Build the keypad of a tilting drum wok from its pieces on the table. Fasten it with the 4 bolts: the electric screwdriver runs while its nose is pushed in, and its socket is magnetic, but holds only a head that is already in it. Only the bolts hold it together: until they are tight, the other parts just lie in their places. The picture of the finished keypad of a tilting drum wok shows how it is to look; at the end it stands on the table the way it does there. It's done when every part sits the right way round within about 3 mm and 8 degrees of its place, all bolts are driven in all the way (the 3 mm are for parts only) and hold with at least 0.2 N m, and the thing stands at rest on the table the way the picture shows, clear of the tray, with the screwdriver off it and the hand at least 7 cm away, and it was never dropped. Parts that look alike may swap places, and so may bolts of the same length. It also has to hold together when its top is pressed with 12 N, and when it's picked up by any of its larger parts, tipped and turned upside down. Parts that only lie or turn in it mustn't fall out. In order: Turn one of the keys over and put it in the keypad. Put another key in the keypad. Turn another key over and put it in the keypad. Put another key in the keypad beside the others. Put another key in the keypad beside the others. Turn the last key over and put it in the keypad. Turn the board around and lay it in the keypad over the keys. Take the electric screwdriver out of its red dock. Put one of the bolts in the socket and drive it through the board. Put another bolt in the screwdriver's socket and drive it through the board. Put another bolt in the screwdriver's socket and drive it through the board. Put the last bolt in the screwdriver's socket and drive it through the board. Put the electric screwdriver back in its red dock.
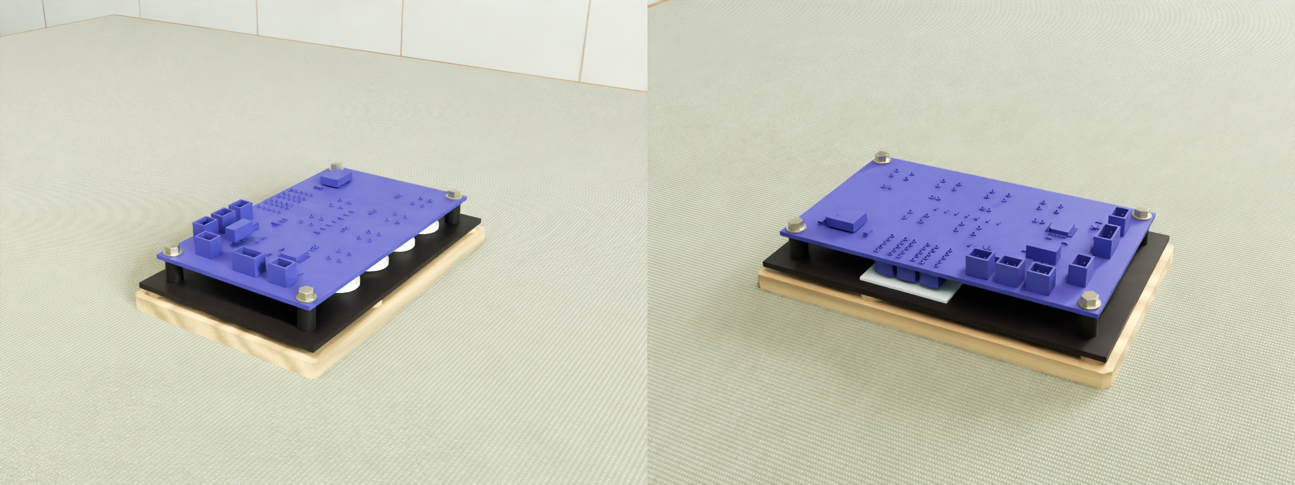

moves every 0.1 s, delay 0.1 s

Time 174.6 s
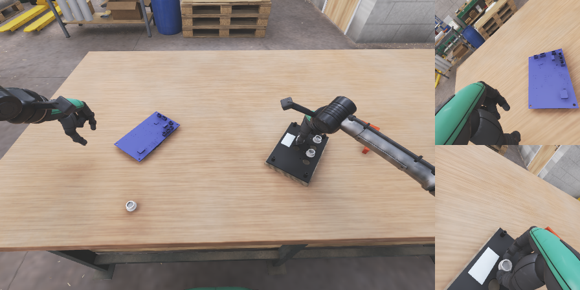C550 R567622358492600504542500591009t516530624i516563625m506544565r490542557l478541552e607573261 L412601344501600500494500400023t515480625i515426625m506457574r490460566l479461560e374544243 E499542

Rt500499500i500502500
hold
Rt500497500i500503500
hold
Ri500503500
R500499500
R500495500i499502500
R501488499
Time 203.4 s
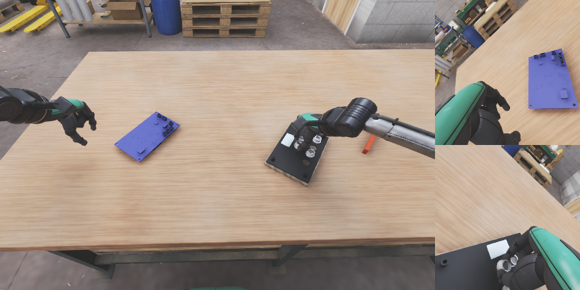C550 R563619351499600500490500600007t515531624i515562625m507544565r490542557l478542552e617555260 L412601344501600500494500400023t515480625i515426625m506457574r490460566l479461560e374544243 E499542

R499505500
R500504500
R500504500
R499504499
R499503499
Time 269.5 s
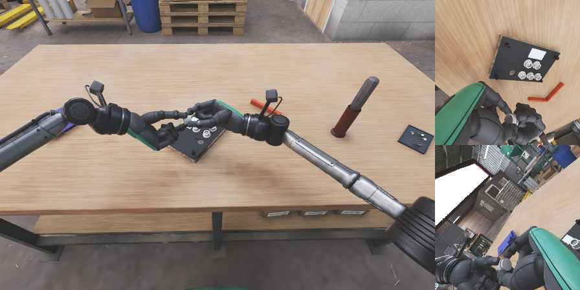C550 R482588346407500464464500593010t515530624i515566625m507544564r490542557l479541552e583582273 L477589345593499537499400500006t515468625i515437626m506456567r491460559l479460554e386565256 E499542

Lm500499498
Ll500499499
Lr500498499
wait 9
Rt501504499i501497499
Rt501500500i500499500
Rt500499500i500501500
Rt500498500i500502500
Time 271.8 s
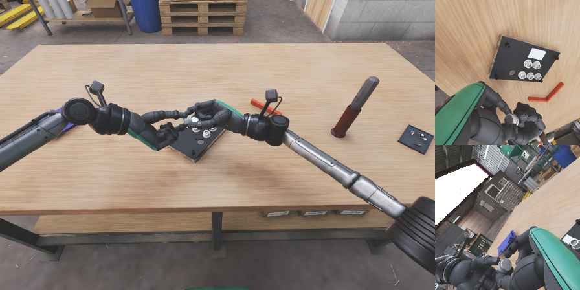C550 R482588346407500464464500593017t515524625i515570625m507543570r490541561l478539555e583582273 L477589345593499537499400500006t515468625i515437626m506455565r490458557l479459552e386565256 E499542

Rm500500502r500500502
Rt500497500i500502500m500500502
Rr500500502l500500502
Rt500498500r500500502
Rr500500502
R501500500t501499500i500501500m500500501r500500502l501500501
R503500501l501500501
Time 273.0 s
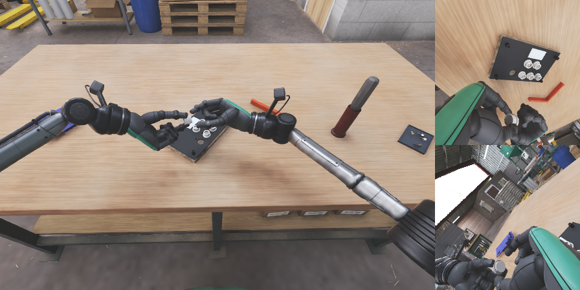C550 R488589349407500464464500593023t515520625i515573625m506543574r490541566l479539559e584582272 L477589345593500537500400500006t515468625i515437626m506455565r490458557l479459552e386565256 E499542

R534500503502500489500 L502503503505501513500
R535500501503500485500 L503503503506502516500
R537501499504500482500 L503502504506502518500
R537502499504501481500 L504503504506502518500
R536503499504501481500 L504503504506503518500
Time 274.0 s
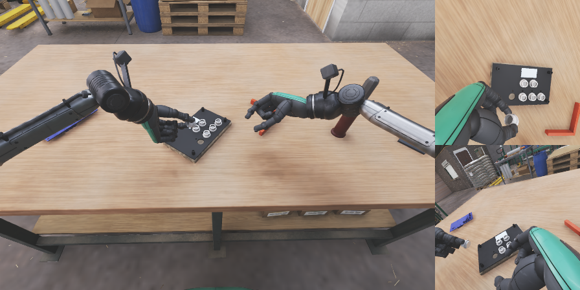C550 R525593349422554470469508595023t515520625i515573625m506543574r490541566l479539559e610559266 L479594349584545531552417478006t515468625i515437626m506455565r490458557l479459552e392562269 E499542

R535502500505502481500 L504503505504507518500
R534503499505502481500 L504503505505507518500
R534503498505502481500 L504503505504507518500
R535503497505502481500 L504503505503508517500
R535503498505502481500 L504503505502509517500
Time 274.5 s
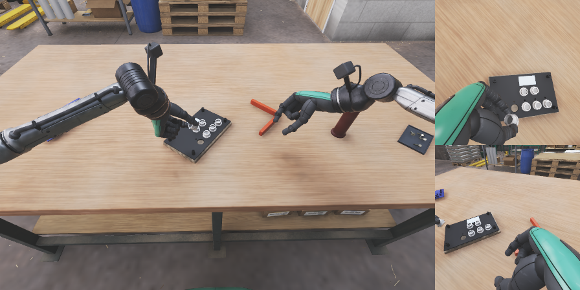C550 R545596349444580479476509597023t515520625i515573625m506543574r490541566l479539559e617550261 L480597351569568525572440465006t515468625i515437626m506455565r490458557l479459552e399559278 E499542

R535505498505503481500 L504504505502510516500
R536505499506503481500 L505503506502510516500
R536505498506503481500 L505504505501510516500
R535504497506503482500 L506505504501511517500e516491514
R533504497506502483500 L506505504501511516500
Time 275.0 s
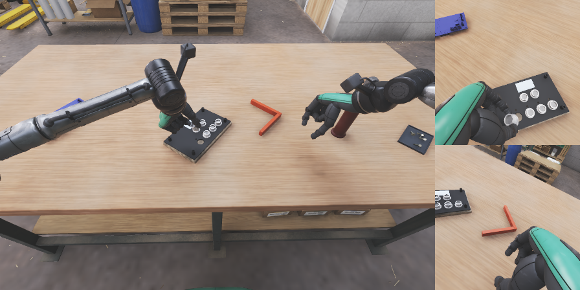C550 R565599349474596490484506599023t515520625i515573625m506543574r490541566l479539559e621544254 L482600354550585517578464449006t515468625i515437626m506455565r490458557l479459552e408556285 E499542

R531504497506502484500 L505504504500511516500
R524503498504502487500 L505504505500511516500
R516501499503502491500 L505505505499511516500
R508500500502501495500 L505505505498512515500
L504505505497512514500
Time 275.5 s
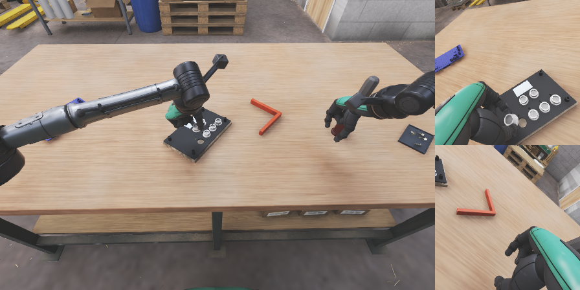C550 R580601348498600499489500599023t515520625i515573625m506543574r490541566l479539559e623541249 L484603356526596509573486433006t515468625i515437626m506455565r490458557l479459552e416552291 E499542

R501499499 L504506505497512514500
R500499499 L503508504497511513500
L503511504498509510500
L503515502499506507500e510499503
L503516501499503504500
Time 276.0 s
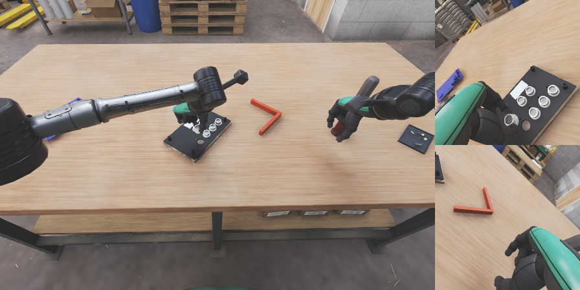C550 R581601348500600500489500599023t515520625i515573625m506543574r490541566l479539559e623541249 L485607358504600501560498420006t515468625i515437626m506455565r490458557l479459552e425550294 E499542

L501513500
L500509499
hold
hold
hold
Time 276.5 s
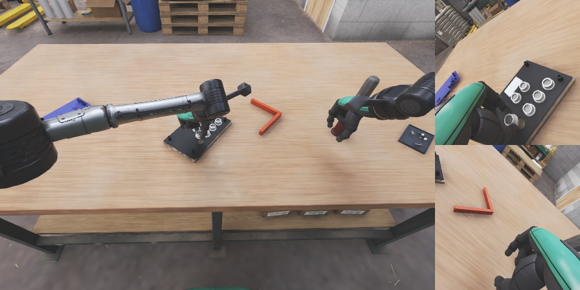C550 R581600348500600500489500599023t515520625i515573625m506543574r490541566l479539559e623541249 L486613358500600499558500418006t515468625i515437626m506455565r490458557l479459552e427551294 E499542

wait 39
L500501500
L500502500
L500505500
L501508500
L501510501
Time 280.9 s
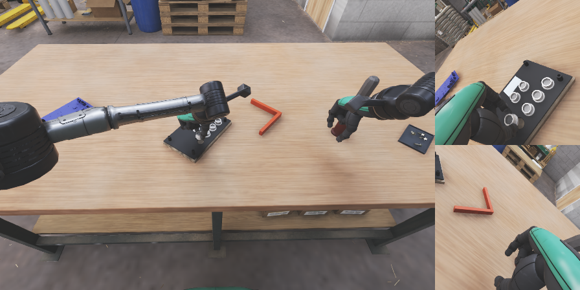C550 R581600348500600500489500599023t515520625i515573625m506543574r490541566l479539559e623541249 L486615358500600500558500418006t515468625i515437626m506455565r490458557l479459552e427552294 E499542

L501510501
L500508501
L499505500
L499504500
L499505500
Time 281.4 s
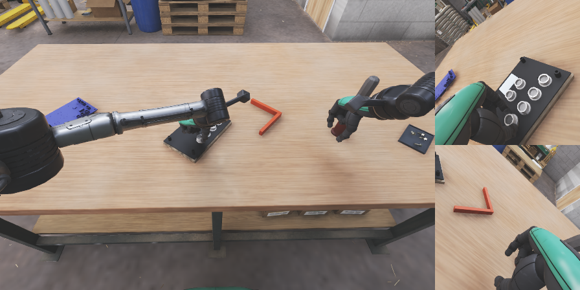C550 R581600348500600500489500599023t515520625i515573625m506543574r490541566l479539559e623541249 L486619359500600500558500418006t515468625i515437626m506455565r490458557l479459552e428554294 E499542

L500505499
Lt501492498
hold
hold
L500504499
hold
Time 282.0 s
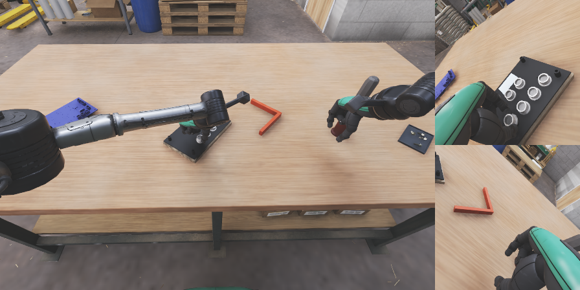C550 R581601348500600500489500599023t515520625i515573625m506543574r490541566l479539559e623541249 L486619359500600500558500418006t515468625i515438626m506455565r490458557l479459552e429554294 E499542

hold
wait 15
L500502499
L500500499
L500497500
L500494500
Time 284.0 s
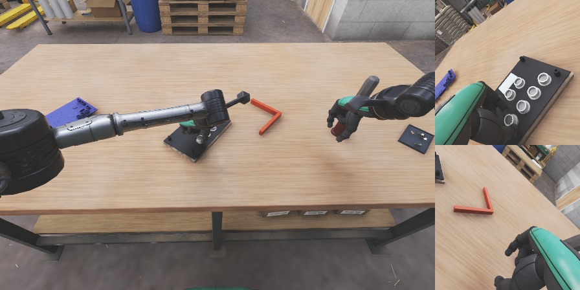C550 R581601348500600500489500599023t515520625i515573625m506543574r490541566l479539559e623541249 L486619359500600500558500418006t515468625i515437626m506455565r490458557l479459552e428554294 E499542

L500493499
L500496499
L500498500
L500499500
hold
hold
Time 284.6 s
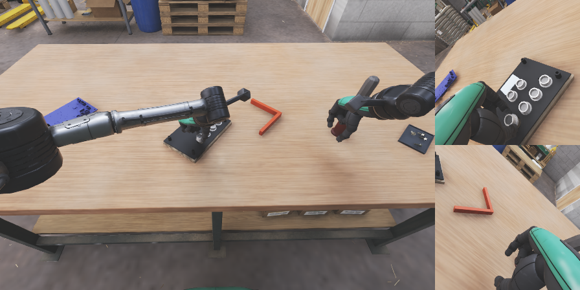C550 R581600348500600500489500599023t515520625i515573625m506543574r490541566l479539559e624541249 L486617359500600500558500418006t515468625i515437626m506455565r490458557l479459552e428554294 E499542

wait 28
L500501500
L500502500
L500503500
L499503500
L499503500
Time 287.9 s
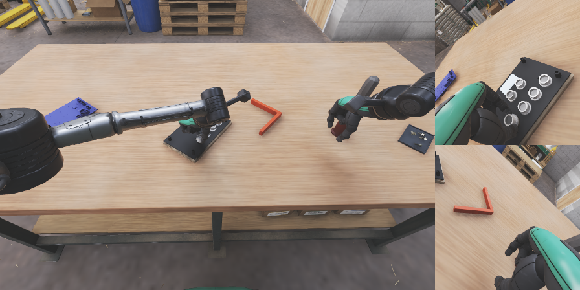C550 R581600348500600500489500599023t515520625i515573625m506543574r490541566l479539559e623541249 L486618359500600500558500419006t515468625i515437626m506455565r490458557l479459552e428554294 E499542

L499504500
L500505499
L500505499
hold
hold
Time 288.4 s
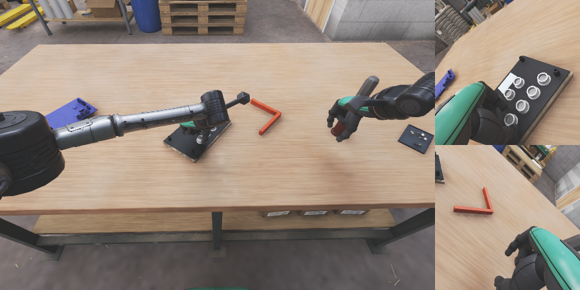C550 R581600348500600500489500599023t515520625i515573625m506543574r490541566l479539559e623541249 L486620359500600500558500418006t516468625i515438626m506455565r490458557l479459552e428555294 E499542

hold
hold
hold
hold
hold
hold
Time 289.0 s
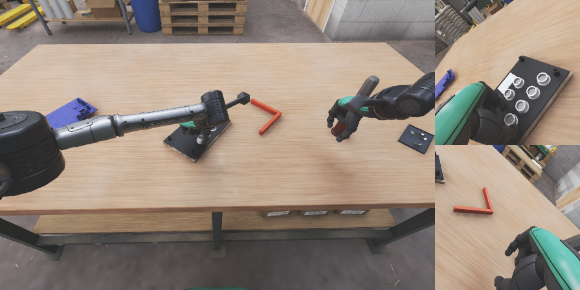C550 R581601348500600500489500599023t515520625i515573625m506543574r490541566l479539559e623541249 L486620359500600500558500418006t516468625i515438626m506455565r490458557l479459552e428555294 E499542

hold
Lt499492498
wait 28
Lt499492498
hold
hold
hold
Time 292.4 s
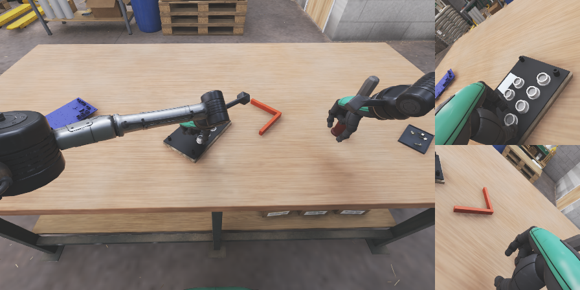C550 R581600348500600500489500599023t515520625i515573625m506543574r490541566l479539559e623541249 L486620359500600500558500418006t515468625i515438626m506455565r490458557l479459552e428555294 E499542

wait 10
Lt499496499i500504499
Lt500501500i500499500
hold
Lt500502500i500498500
Lt500502500i500498500
hold
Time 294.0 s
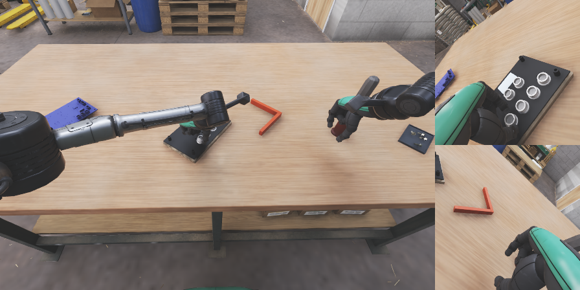C550 R581600348500600500489500599023t515520625i515573625m506543574r490541566l479539559e623541249 L486620359500600500558500418009t516470625i515436626m506455565r490458557l479459552e429555293 E499542

hold
Li499499500
Lt499502500i499497500
Lt499501500i499498500
Lt499504500i500496500m500500502r500500502l500500502
Lt499503499m500501505r500502503l500501504
Lt499503499m500500504r500503504l500501503
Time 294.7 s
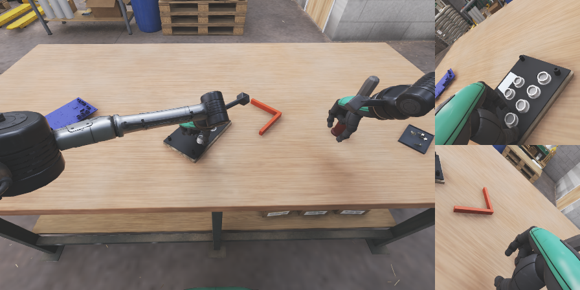C550 R581600348500600500489500599023t515520625i515573625m506543574r490541566l479539559e623541249 L486620359500600500558500418014t515473625i515433625m506455566r490458558l478459553e428555293 E499542

Li500497499m500501506r500502504
Lt500499500i500497500m500500505r500501503l500500502
L500499501m500501504
L500494501i500501500m500500502r500500502
L501487500i500502500r500500502l500500502e498492502
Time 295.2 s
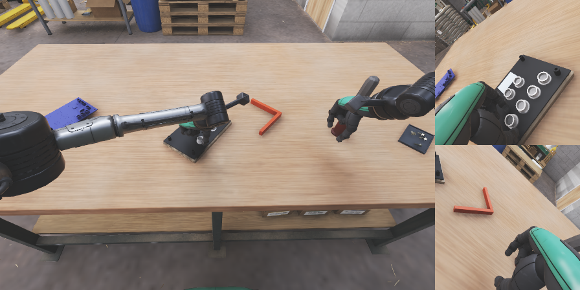C550 R581600348500600500489500599023t515520625i515573625m506543574r490541566l479539559e623541249 L486620359500600500558500419016t515474624i515429625m506457573r490461563l478460557e428555293 E499542

L501482499i500503500
L500479500r500499502
L499483500l501501501
L499489500
hold
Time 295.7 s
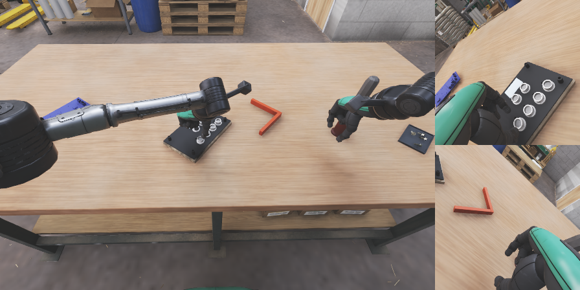C550 R581600348500600500489500599023t515520625i515573625m506543574r490541566l479539559e623541249 L486612359500600500558500418015t515474624i515432625m506457574r490460566l478461559e427551294 E499542

L500498500
hold
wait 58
B500503496
B500512485
B501525471
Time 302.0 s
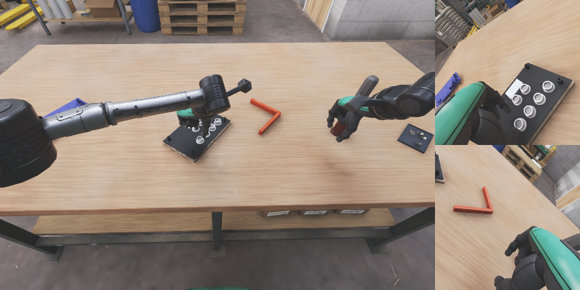C550 R581601348500600500489500599023t515520625i515573625m506543574r490541566l479539559e623541249 L486611359500600500557500418015t515474624i515432625m506457574r490460566l479461559e427551294 E499542

B502537457
B504547444
B505555435
B505560428
B505563425
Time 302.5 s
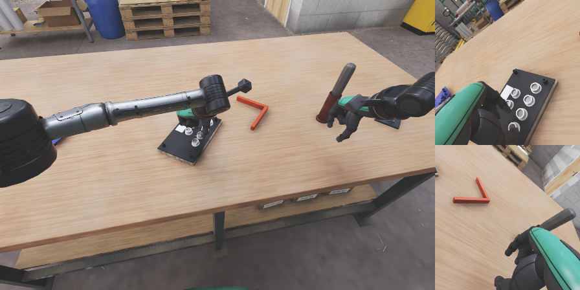C549 R584600348500600500491500600023t515520625i515573625m506543574r490541566l479539559e626541251 L489610361500600500556500417015t515474624i515432625m506457574r490460566l479461559e430550296 E499542

B506563425
B505560429
B504554436
B503546445
B503535457
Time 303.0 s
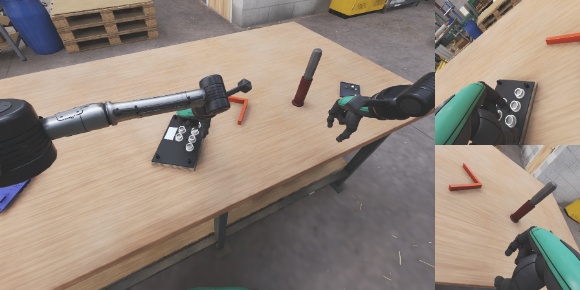C550 R582600348500600500490500599023t515520625i515573625m506543574r490541566l479539559e626541251 L487611360500600500557500418015t515474624i515432625m506457574r490460566l479461559e429551294 E499542

B501523472
B500511487
hold
hold
hold
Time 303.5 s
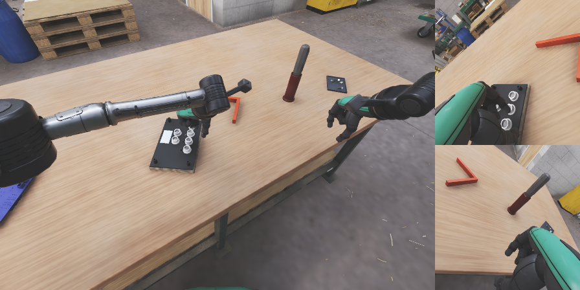C550 R583600348500600500488500599023t515520625i515573625m506543574r490541566l479539559e627541249 L488610359500600500558500419015t515474624i515432625m506457574r490460566l479461559e430550294 E499542

hold
hold
hold
hold
hold
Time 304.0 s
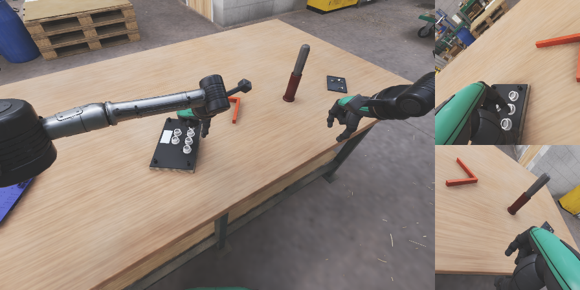C550 R583600348500600500488500599023t515520625i515573625m506543574r490541566l479539559e626541249 L488610359500600500558500419015t515474624i515432625m506457574r490460566l479461559e430550294 E499542

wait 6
Lt500502501i500497501m500500502
Lt500511502i500487502m499501514
Lt500525501i502475501m498485536
Lt500532498i505470498m498455547
Lt500528497i506479498m500444536
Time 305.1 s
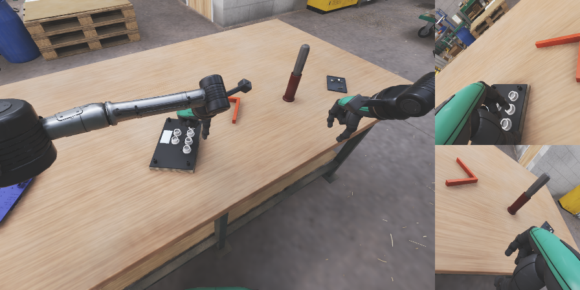C550 R583600348500600500489500599023t515520625i515573625m506543574r490541566l479539559e626541248 L488611358500600500558500419032t515485626i516419627m506457590r490460566l479461559e429551294 E499542

Li506487498m502453516
Li504494499m502474502
Lm501489499
hold
hold
